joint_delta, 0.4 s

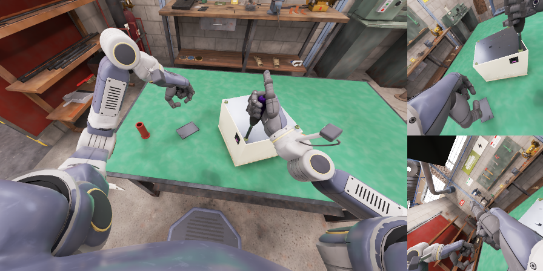R joints 77 65 -104 136 143 22 1, 416 -52 1140, 26 96 12, 94 -28 18, 0, tips 65 95 80, 22 35 63, 6 31 58, -11 28 52, -28 41 70. L joints 36 65 -40 103 69 -104 5, 470 133 1040, -6 -6 -100, -73 68 0, 5, tips 17 -32 107, 18 -62 108, 6 -43 74, -10 -41 66, -21 -39 59. Torso joints 530. Base. Camera 105 9 1380, 57 7 -82, 13 -99 0

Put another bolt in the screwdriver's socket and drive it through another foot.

R495502500498503505499500t499500500i500501498m500502500r500501499l500500498 L500500500499500500500500t500500500i500500500m500500500r500500500l500500500 B500500500
